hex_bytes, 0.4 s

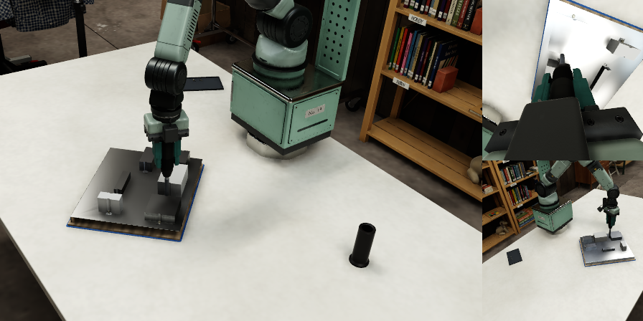R -125 768 1097, 0 100 0, -93 0 -36, 33. Camera 1687, 4 57 82, 100 -7 0

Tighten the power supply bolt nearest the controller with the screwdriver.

800800800800800800FFF
